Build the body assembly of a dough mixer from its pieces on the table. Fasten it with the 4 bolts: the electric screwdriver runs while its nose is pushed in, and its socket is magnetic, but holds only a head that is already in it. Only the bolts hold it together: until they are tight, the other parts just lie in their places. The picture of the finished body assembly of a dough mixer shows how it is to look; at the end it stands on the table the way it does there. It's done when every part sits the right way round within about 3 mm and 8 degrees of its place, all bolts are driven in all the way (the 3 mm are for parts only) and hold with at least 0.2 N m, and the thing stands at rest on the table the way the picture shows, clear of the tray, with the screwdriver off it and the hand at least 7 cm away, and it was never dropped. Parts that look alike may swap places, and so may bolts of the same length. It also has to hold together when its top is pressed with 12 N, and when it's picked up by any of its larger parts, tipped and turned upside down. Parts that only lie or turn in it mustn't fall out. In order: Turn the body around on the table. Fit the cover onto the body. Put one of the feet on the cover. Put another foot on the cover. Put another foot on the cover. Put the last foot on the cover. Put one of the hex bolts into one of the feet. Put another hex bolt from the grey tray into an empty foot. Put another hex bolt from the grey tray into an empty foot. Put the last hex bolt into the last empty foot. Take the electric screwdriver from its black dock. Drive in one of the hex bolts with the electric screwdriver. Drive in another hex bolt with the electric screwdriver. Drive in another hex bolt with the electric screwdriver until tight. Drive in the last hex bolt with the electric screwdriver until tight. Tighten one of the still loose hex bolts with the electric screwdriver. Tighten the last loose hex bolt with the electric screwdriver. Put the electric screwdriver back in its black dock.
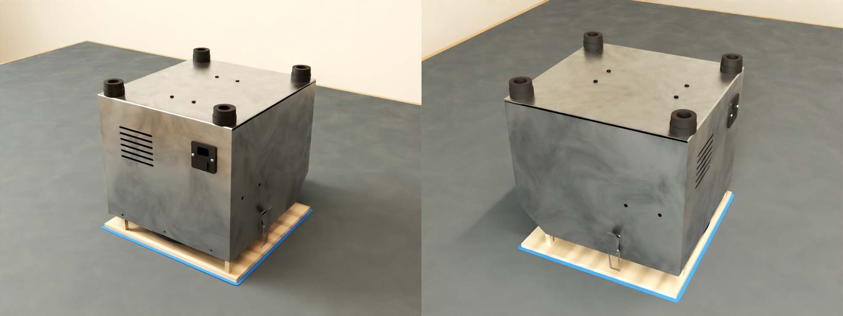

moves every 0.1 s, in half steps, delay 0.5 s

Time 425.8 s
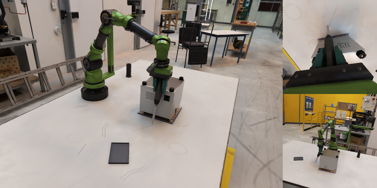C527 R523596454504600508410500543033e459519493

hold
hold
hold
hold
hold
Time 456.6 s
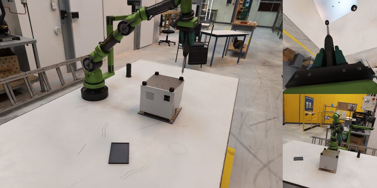C527 R558546494525593528426500567033e478529499

hold
hold
hold
hold
hold
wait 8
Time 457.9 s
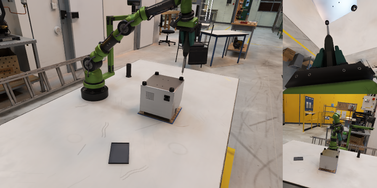C527 R558546494525593528426500567033e478529499

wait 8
R501502498
R499508497499500502500
R499512497497500503500
R499516497e488490498
R499516497497500501500
R499510497
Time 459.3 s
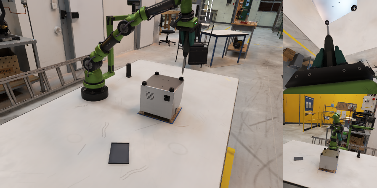C527 R558546494525593528426500567033e478529499

R498504499
hold
hold
hold
hold
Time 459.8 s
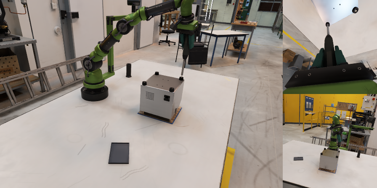C527 R558549493524593526426500567033e476528499

hold
hold
R499500502
hold
hold
R500500500
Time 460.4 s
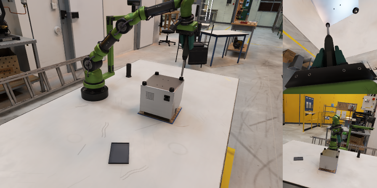C527 R558550493524594526426500567033e476527499

hold
R500502500
R500502500
R500502500
R500502500
hold
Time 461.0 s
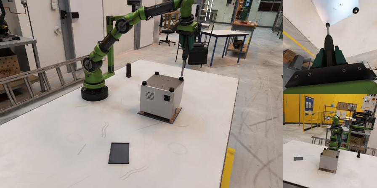C527 R558551494524594526426500567033e475527499

hold
hold
hold
hold
R498498499
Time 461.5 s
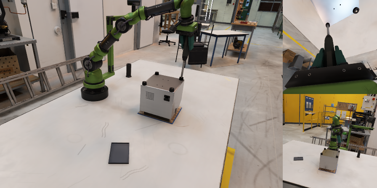C527 R558551494524594526426500567033e475526499

R498494499
hold
hold
hold
R499500502
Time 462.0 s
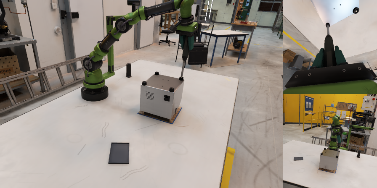C527 R558551493524594526426500567033e475526499

R500502500
R500502500
R500502500
hold
hold
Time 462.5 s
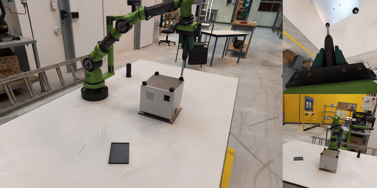C527 R558550494524594526426500567033e475527499

hold
hold
hold
hold
R501498498
R499494497
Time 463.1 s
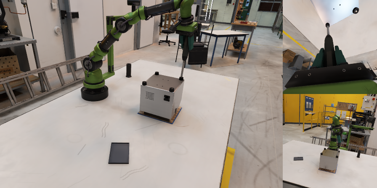C527 R558551494524594526426500567033e475526500

hold
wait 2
R500500500
R500502500
R500502500
R500502500
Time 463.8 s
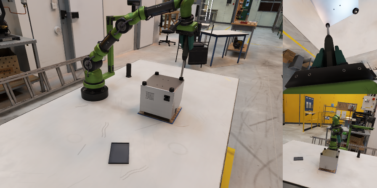C527 R558550493524594526426500567033e475527499

hold
hold
hold
hold
hold
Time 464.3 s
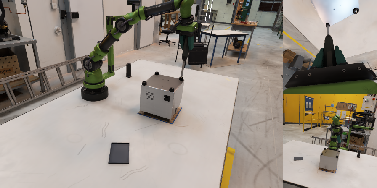C527 R558551493524594526426500567033e475526499

hold
hold
hold
hold
hold
hold
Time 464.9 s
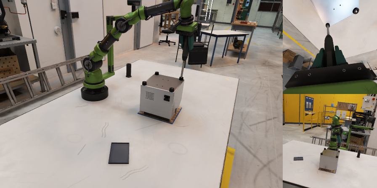C527 R558551493524594526426500567033e475526499

hold
hold
hold
hold
hold
hold
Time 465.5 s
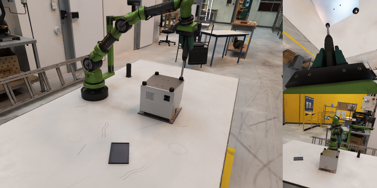C527 R558551493524594526426500567033e475526499

hold
hold
hold
hold
hold
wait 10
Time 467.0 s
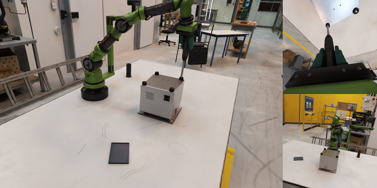C527 R558551493524594526426500567033e475526499

hold
hold
hold
hold
hold
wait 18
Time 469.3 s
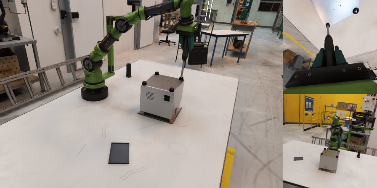C527 R558551493524594526426500567033e475526499

hold
hold
hold
hold
hold
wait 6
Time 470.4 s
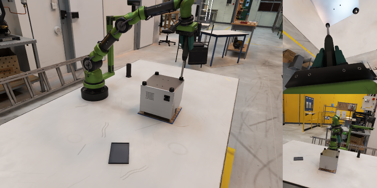C527 R558551493524594526426500567033e475526499

hold
hold
hold
hold
hold
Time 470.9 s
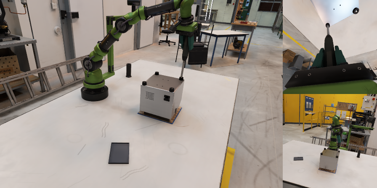C527 R558551493524594526426500567033e475526499

hold
hold
hold
hold
hold
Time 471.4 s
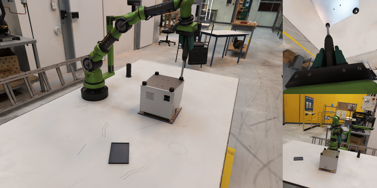C527 R558551493524594526426500567033e475526499

hold
hold
hold
hold
hold
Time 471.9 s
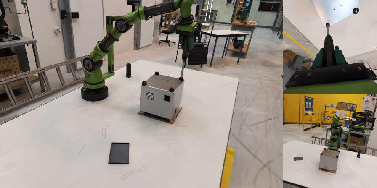C527 R558551493524594526426500567033e475526499

hold
hold
R500498500
R500496500
hold
R501494503
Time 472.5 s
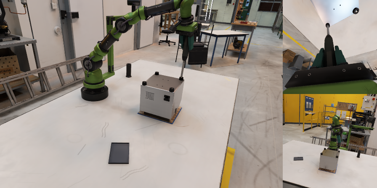C527 R558551493524594526426500567033e475526499

hold
R501498503
hold
hold
R500498500
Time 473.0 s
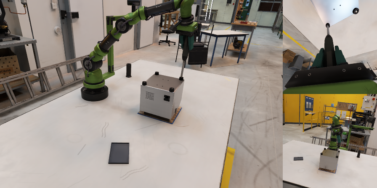C527 R558550493524594526426500567033e475527499

hold
hold
hold
hold
hold
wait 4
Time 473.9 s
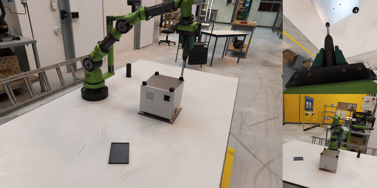C527 R558550494524594526426500567033e476527500

hold
hold
hold
hold
hold
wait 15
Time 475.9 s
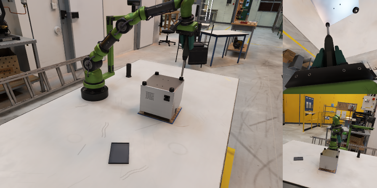C527 R558550494524594526426500567033e476527500

hold
hold
hold
hold
hold
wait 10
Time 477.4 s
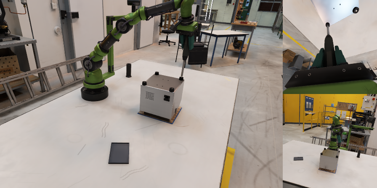C527 R558550494524594526426500567033e476527500

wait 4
R500500500
hold
R500500500
R500502500
hold
R498502499
R500504500
hold
R500504500
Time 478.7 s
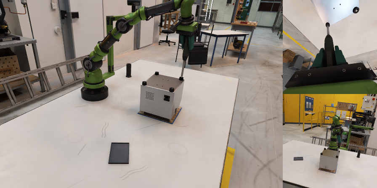C527 R558551494524594526426500567033e475527500

hold
hold
hold
hold
hold
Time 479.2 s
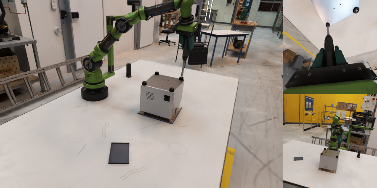C527 R558551494524594526426500567033e475526500

hold
hold
hold
hold
hold
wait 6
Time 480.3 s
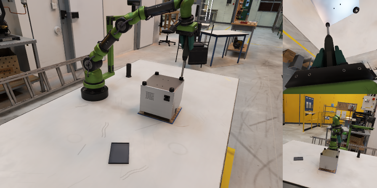C527 R558551494524593526426501567033e475526500

hold
hold
hold
hold
hold
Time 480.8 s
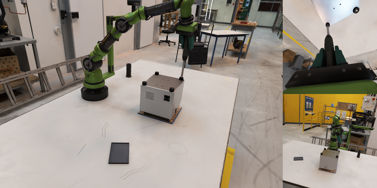C527 R558551494524593526426501567033e475526500

hold
hold
hold
hold
hold
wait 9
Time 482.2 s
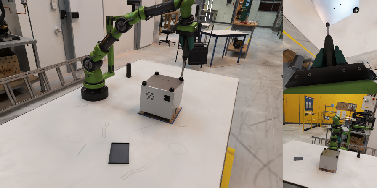C527 R558551494524593526426501567033e475526500

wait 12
R500500500
hold
R500496500
hold
R498496499
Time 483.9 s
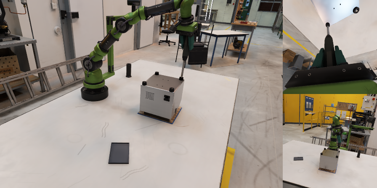C527 R558551494524594526426501567033e475526500

hold
hold
hold
hold
hold
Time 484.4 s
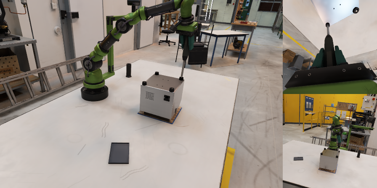C527 R558551494524594526426500567033e475527500

hold
hold
hold
hold
hold
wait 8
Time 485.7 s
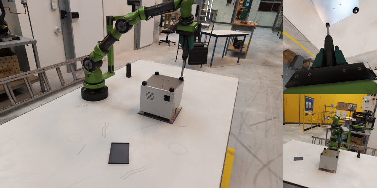C527 R558551494524594526426500567033e475527500

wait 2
R500500500
hold
R498500499
R498500499
hold
R500500500
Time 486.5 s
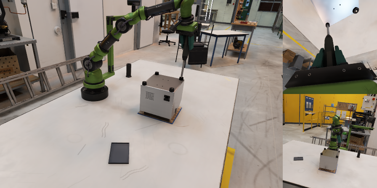C527 R558551494524594526426500567033e475527500

hold
hold
hold
hold
hold
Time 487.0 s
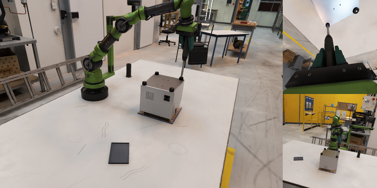C527 R558551494524594526426500567033e475526500

hold
hold
hold
hold
hold
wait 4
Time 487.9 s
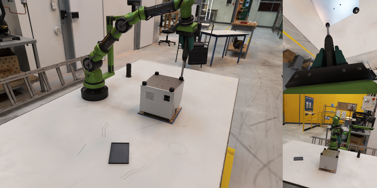C527 R558551494524594526426500567033e475526500

hold
hold
hold
hold
hold
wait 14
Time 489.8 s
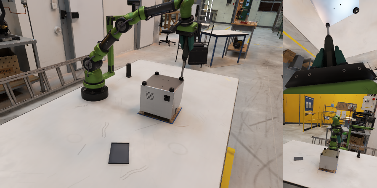C527 R558551494524594526426500567033e475526500

hold
hold
hold
hold
hold
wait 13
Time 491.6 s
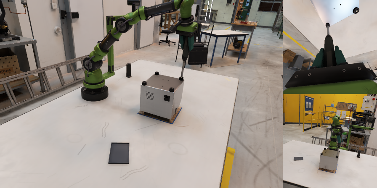C527 R558551494524594526426500567033e475526500

R500500500
R500502500
R500502500
hold
R499500502
R499502502
R500502500
hold
R500500500
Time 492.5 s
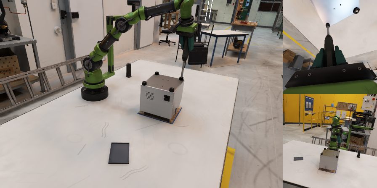C527 R558552494524594526426500567033e475526500

R498502499
R498502499
hold
R501504498
hold
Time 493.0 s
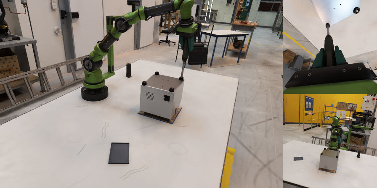C527 R558553494524594526426500567033e474526500

hold
hold
hold
hold
hold
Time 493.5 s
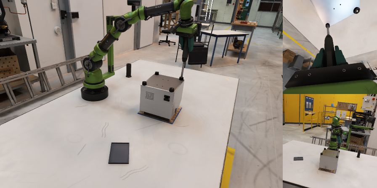C527 R558553494524593526426500567033e474525500

hold
R500504500
hold
hold
hold
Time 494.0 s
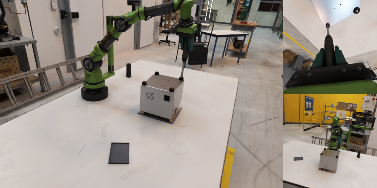C527 R558553494524593526426500567033e474525500

hold
hold
hold
hold
hold
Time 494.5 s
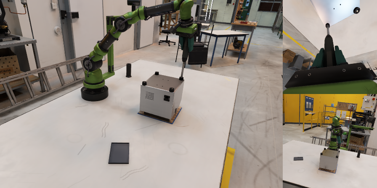C527 R558553494524593526426500567033e474525500

hold
hold
hold
hold
hold
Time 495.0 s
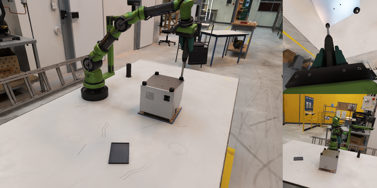C527 R558553494524593526426500567033e474525500

hold
hold
hold
hold
hold
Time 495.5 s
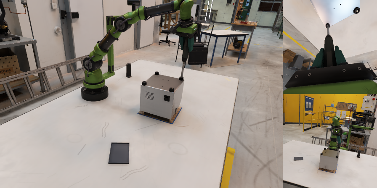C527 R558553494524593526426500567033e474525500

hold
hold
hold
hold
hold
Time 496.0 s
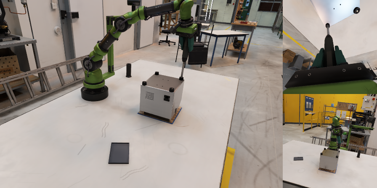C527 R558553494524593526426500567033e474525500

hold
hold
hold
hold
hold
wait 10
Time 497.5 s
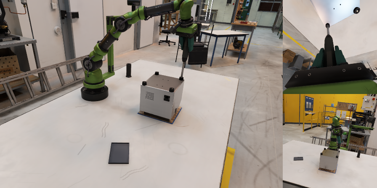C527 R558553494524593526426500567033e474525500

hold
hold
hold
hold
hold
R501506498
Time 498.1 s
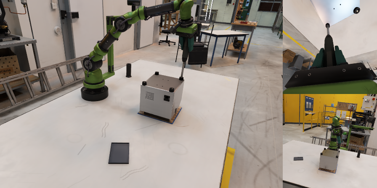C527 R558553494524593526426500567033e474525500

hold
R501508498
hold
hold
R499508497
hold
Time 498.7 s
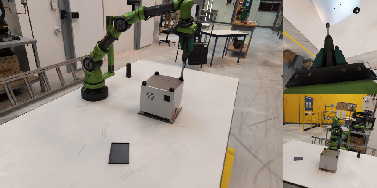C527 R558553494524593526426500567033e474525500

hold
hold
hold
hold
hold
